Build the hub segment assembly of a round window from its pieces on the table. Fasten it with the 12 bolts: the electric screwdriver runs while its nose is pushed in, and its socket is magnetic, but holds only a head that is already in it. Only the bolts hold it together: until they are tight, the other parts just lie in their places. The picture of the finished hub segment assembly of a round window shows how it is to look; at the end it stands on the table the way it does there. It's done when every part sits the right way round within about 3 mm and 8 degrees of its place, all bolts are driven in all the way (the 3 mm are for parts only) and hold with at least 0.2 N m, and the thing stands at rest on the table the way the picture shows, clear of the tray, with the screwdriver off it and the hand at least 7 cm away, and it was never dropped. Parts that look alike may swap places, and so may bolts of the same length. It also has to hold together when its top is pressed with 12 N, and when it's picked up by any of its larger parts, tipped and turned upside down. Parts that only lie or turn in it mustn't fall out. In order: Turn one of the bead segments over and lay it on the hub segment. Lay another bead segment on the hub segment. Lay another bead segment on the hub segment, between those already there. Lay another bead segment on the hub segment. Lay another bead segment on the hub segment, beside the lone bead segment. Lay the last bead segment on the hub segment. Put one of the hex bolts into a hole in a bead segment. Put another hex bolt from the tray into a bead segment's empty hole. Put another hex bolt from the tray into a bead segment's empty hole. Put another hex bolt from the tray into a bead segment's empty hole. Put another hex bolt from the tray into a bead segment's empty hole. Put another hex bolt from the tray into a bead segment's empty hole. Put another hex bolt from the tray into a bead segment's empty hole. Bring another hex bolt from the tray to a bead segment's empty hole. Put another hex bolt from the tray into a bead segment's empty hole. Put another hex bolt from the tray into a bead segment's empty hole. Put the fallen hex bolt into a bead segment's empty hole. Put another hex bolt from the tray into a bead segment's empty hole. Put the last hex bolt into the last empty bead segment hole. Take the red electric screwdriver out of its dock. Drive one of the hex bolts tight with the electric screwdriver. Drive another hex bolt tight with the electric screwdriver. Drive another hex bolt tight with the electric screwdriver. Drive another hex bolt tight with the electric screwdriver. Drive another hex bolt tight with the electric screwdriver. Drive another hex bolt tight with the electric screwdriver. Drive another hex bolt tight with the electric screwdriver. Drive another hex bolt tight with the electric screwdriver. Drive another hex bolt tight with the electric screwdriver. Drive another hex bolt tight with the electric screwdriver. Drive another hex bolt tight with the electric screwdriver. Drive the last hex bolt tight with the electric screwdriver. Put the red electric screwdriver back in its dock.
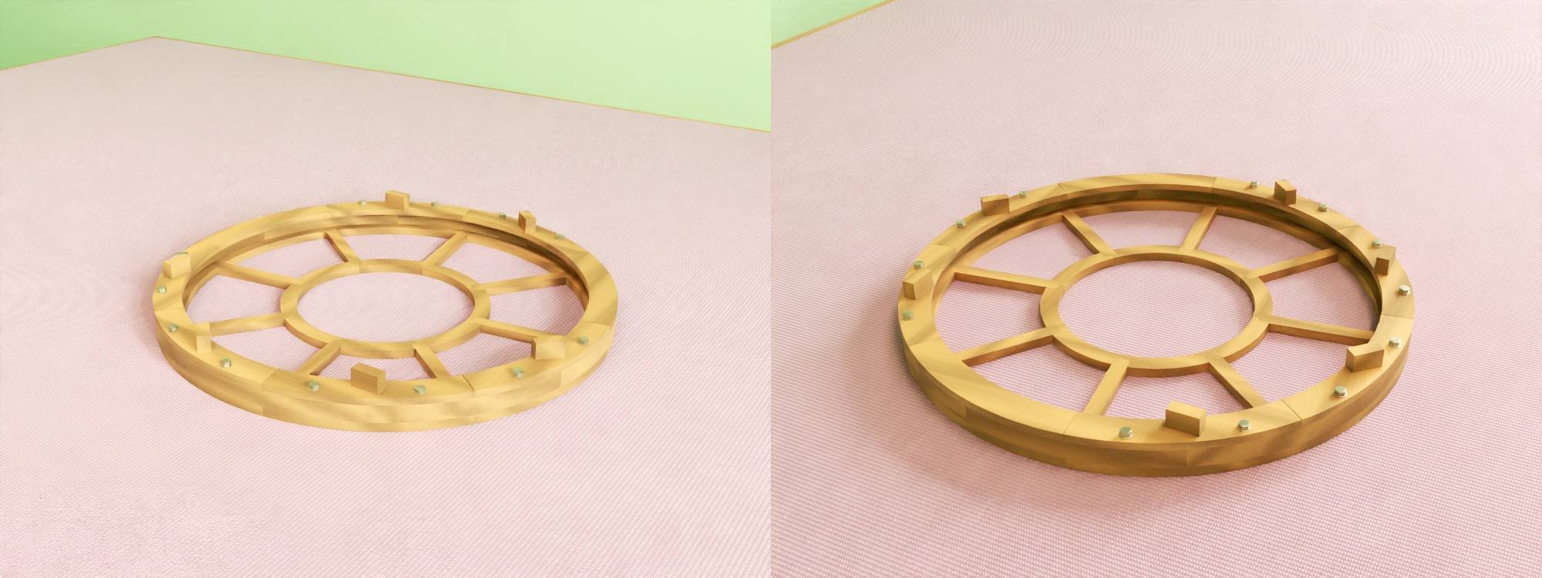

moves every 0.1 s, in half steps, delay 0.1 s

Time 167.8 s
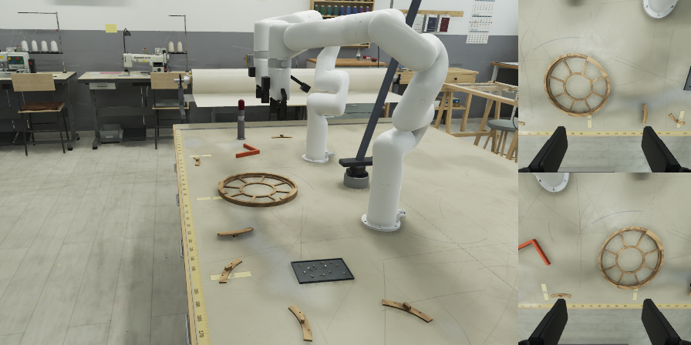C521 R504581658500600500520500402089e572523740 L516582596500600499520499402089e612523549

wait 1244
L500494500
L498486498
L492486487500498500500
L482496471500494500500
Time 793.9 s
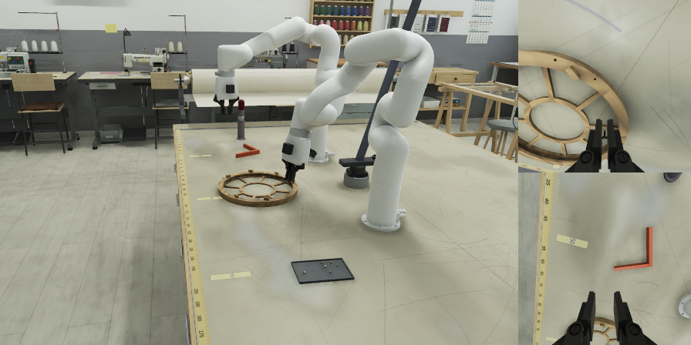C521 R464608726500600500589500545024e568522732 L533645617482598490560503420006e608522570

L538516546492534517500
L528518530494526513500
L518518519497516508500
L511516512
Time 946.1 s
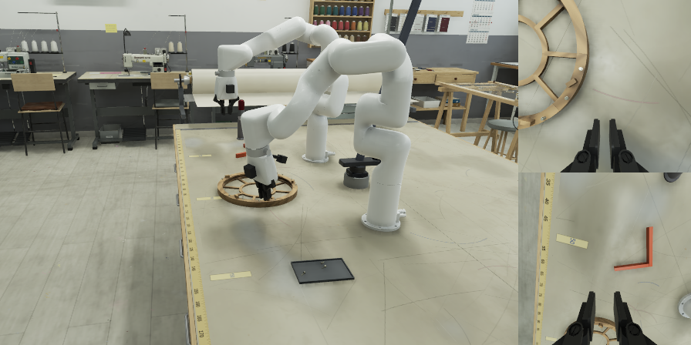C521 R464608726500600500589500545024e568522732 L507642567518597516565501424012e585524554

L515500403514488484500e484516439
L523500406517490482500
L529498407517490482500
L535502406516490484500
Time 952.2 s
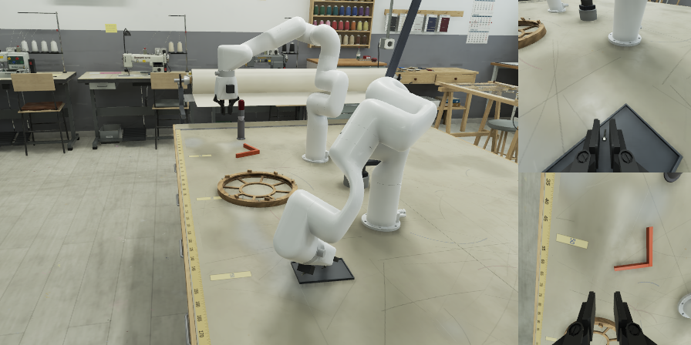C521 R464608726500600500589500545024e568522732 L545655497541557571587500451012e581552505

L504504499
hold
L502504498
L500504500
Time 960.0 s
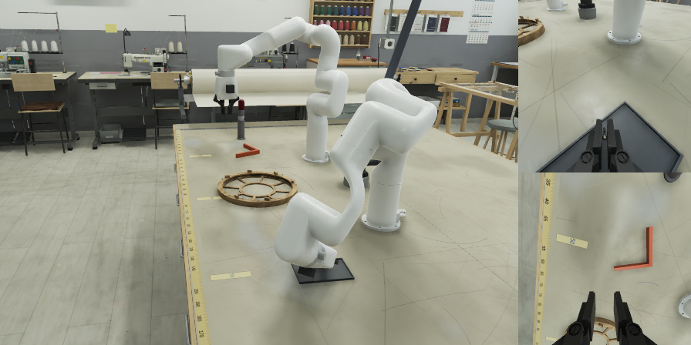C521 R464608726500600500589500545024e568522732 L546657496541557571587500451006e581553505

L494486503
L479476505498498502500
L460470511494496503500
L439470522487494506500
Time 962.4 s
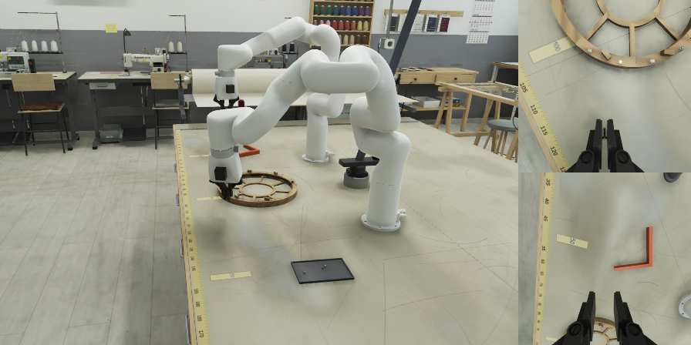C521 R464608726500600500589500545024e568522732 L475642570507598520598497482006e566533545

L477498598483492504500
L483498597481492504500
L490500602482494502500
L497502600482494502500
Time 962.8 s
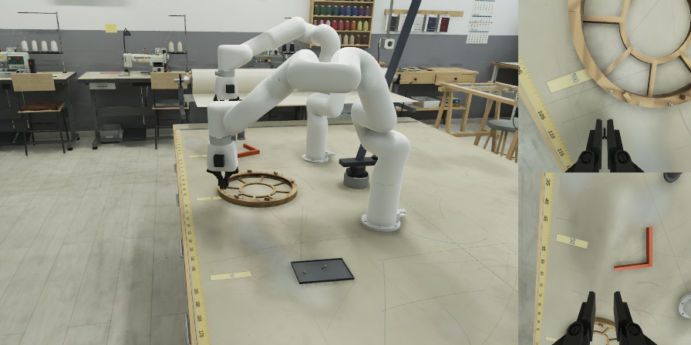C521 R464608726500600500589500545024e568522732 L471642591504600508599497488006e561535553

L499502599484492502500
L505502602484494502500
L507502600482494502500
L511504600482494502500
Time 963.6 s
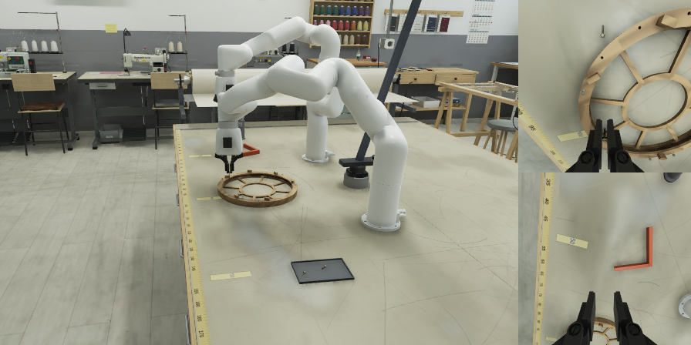C521 R464608726500600500589500545024e568522732 L474643633504598483600496499006e550546577

L531514599482492500500
L532514593482494500500
L531514583482494500500
L525518566484494500500
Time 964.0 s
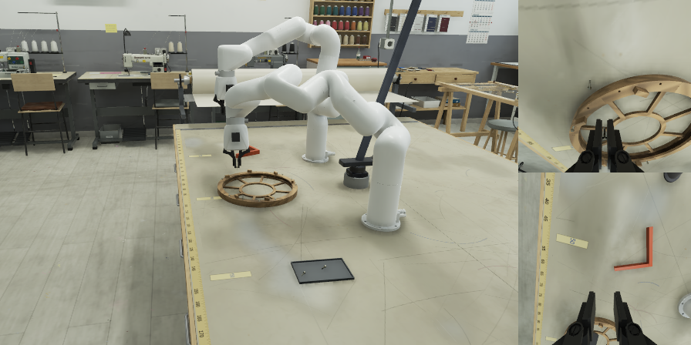C521 R464608726500600500589500545024e568522732 L480646653506595471600495505006e548558594

L522520549488496500500
L514516530492498501500
L508514517
L501510506
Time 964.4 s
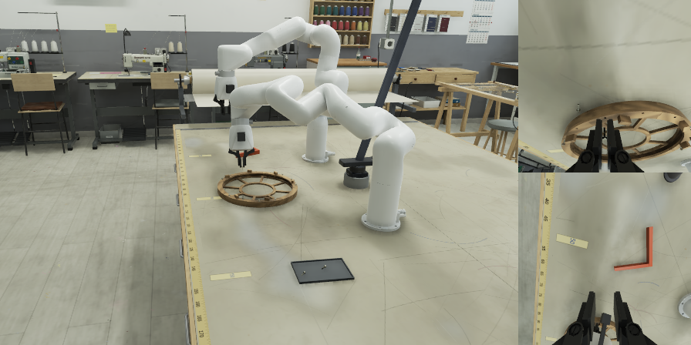C521 R464608726500600500589500545024e568522732 L485650663507593463600496508006e549572607

L502506500
hold
hold
hold
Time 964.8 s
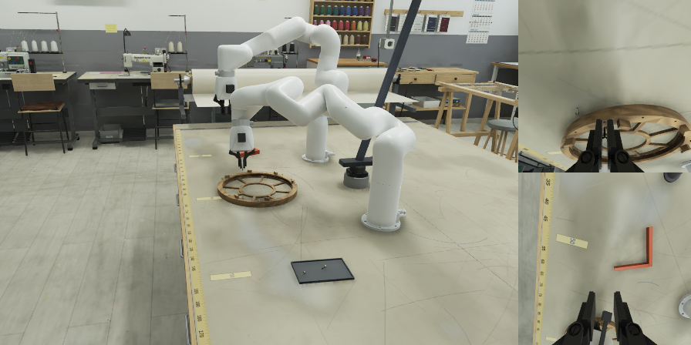C521 R464608726500600500589500545024e568522732 L485651663507593463600496508006e550573607

hold
L500500500
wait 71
L500502500
L500504500
L500506500
L500508500
L500506500
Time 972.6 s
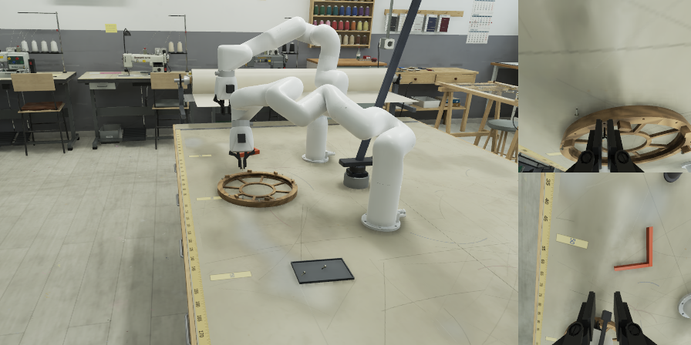C521 R464608726500600500589500545024e568522732 L485651663507593463600496508006e549574607

L500506500
hold
L500504500
hold
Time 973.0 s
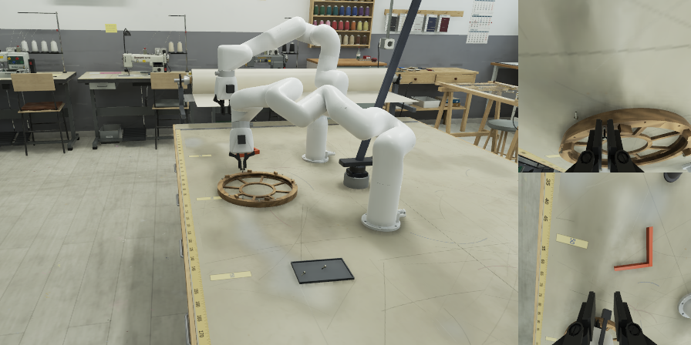C521 R464608726500600500589500545024e568522732 L485653663507593463600496508006e549574607

L500504498
hold
hold
hold
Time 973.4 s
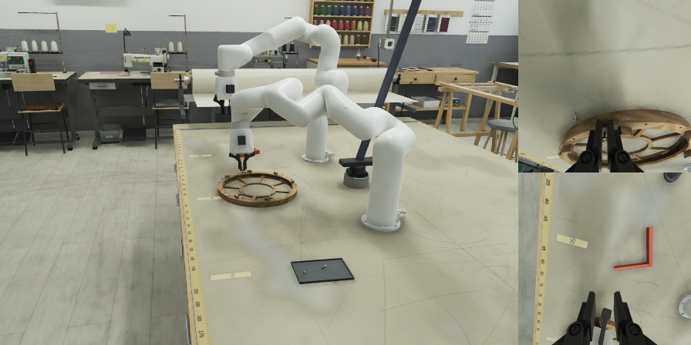C521 R464608726500600500589500545024e568522732 L485653663507593463600496508006e549574607

L498500500
hold
L500502500
hold
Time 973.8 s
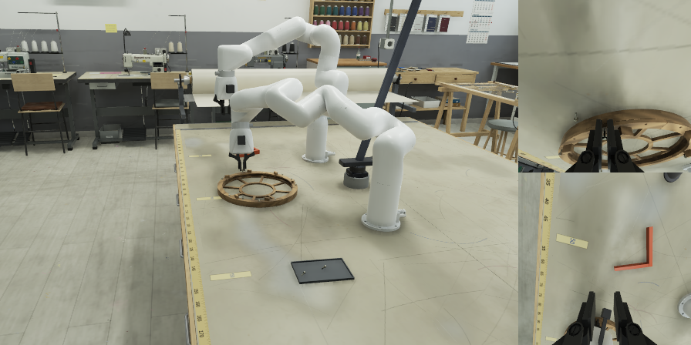C521 R464608726500600500589500545024e568522732 L485653663507593463600496508006e549574607

L500502500
L500502502
L500504502
L500504500
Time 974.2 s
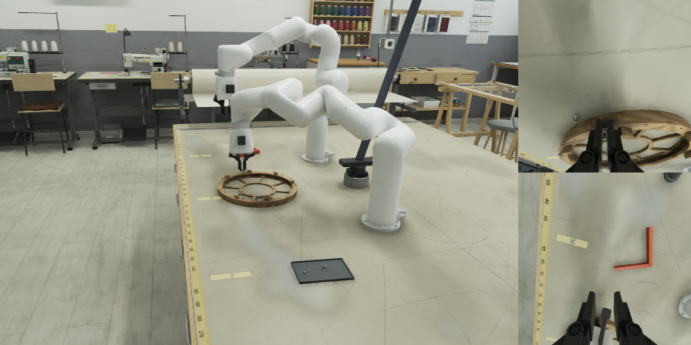C521 R464608726500600500589500545024e568522732 L485654663507593463600496508006e549574607

hold
hold
L500500500
hold
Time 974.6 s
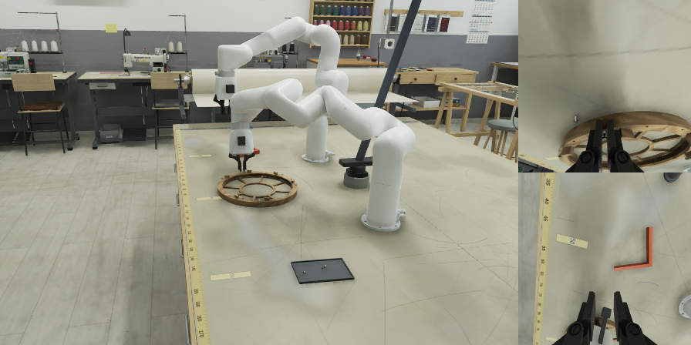C521 R464608726500600500589500545024e568522732 L485654663507593463600496508006e549575607

hold
hold
hold
hold
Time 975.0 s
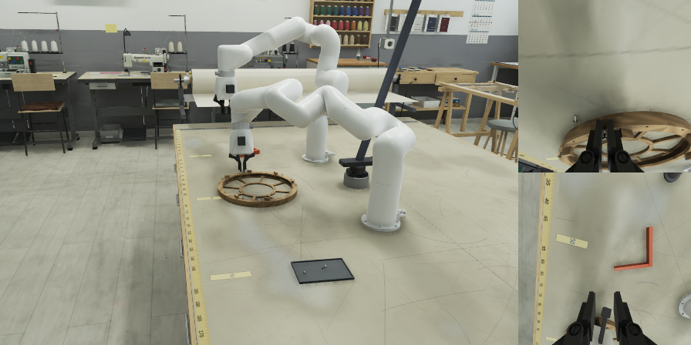C521 R464608726500600500589500545024e568522732 L485654663507593463600496508006e549575607

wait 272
L500500500500500500515
L500500500500500500504
hold
hold
L500498500
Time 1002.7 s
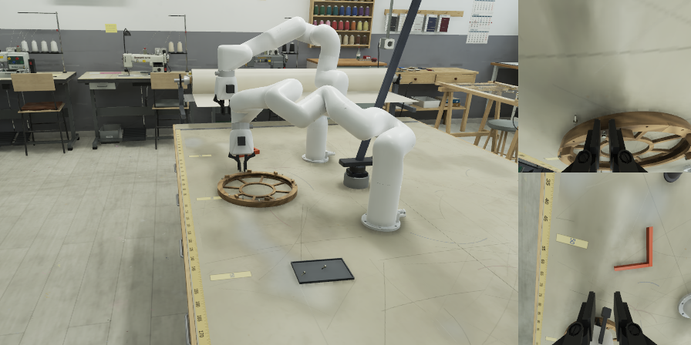C521 R464608726500600500589500545024e568522732 L485654663507593463600496508010e549575607

L500492498
L498484498502500500500
L494472499504502501500
L490466499510504501500
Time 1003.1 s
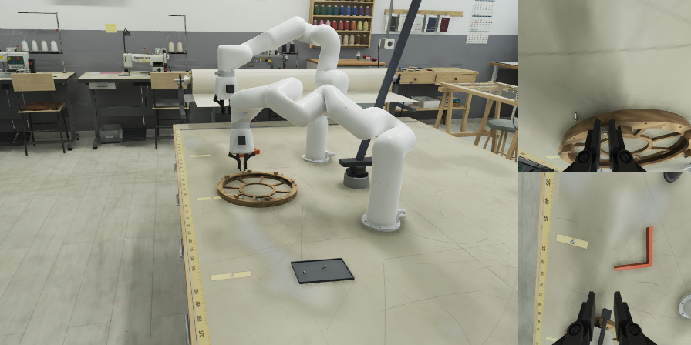C521 R464608726500600500589500545024e568522732 L485653663507593464600496508010e549573607

L480466497524508503500
L469478492534510505500
L461496491540512503500
L470512496538514501500
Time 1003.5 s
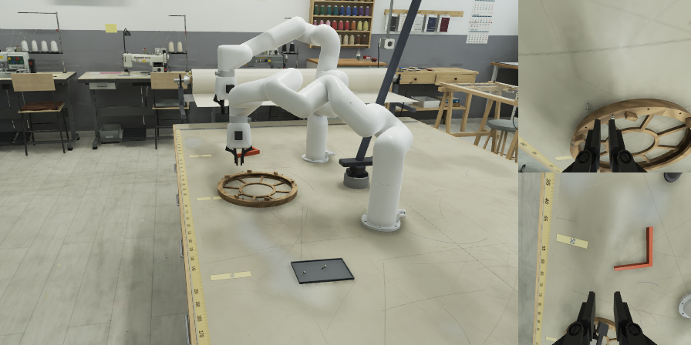C521 R464608726500600500589500545024e568522732 L480646662503597478600498502010e548562598

L475520493532510502500
L482518496524508501500
L492518501514506500500
L496516499508502499500
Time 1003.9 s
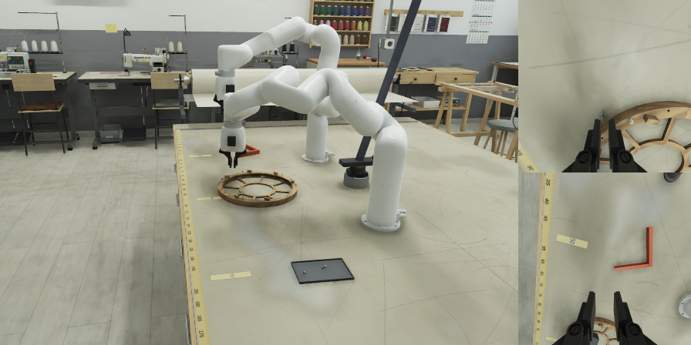C521 R464608726500600500589500545024e568522732 L475649661500600500600500494010e546557587

hold
hold
L500502500
hold
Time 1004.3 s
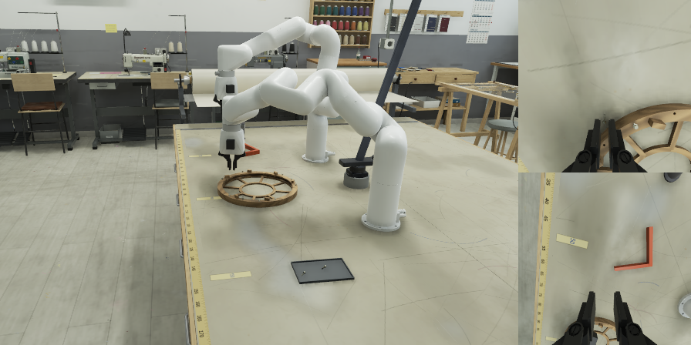C521 R464608726500600500589500545024e568522732 L474651661501600504600499493010e545557586

hold
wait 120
L500502500
L500506500
L500510502
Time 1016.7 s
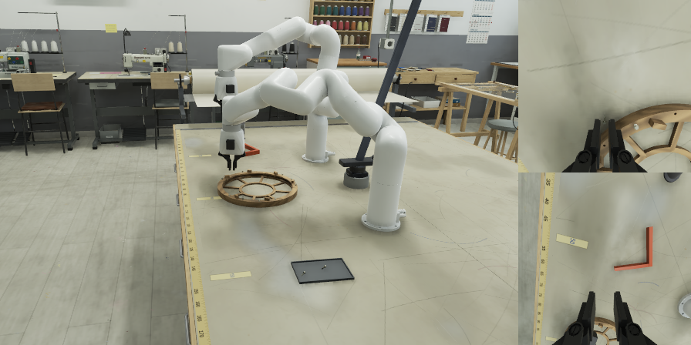C521 R464608726500600500589500545024e568522732 L474651661501600504600499493010e545557586

L500512502
L500510502
L498510500
L498512498
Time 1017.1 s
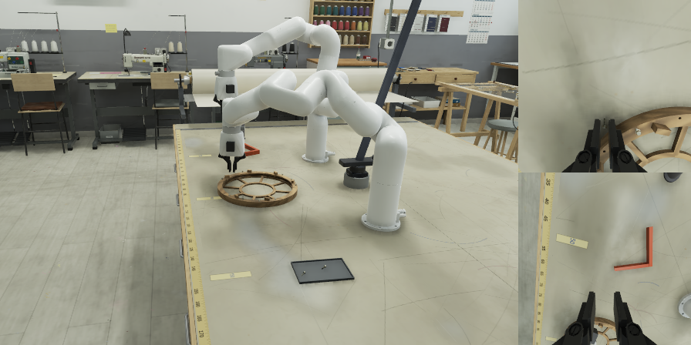C521 R464608726500600500589500545024e568522732 L474654661501600503600499493010e544558586

L500512498
L500512500
L502512500
L502510500
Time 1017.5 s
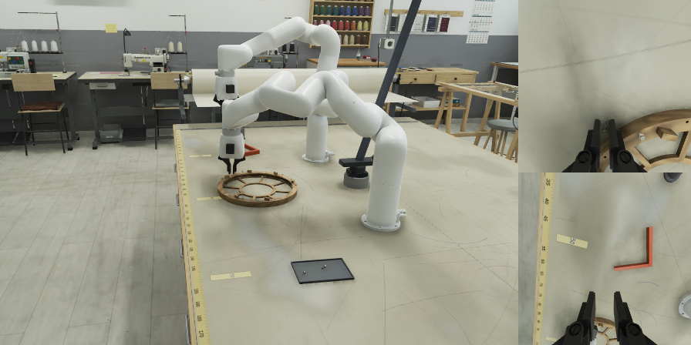C521 R464608726500600500589500545024e568522732 L474656661501600503600499493010e544559586

L500508502
L498508502
L500508500
L500504500
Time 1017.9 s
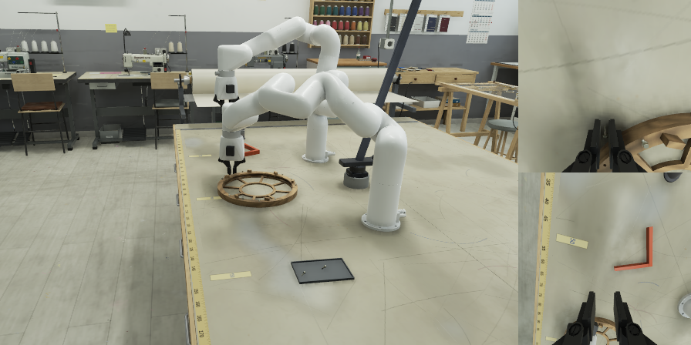C521 R464608726500600500589500545024e568522732 L474658661501600503600499493010e543560587

L502504500
L500504500
hold
L500504498
